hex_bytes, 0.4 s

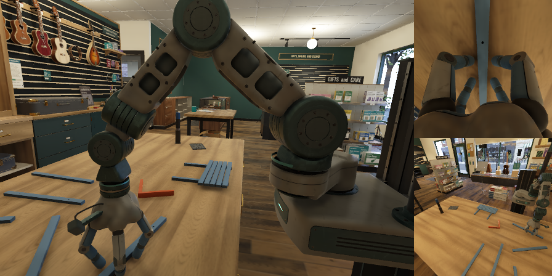R -188 377 432, 0 100 0, -41 0 91, 56, tips 0 -38 158, 37 0 157, 0 37 158, -37 0 158. Base. Camera 398, 1 21 98, 100 -4 0

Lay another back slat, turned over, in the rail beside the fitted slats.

800800800800800800BDB8008738017A58008018007A080185F800801800800800
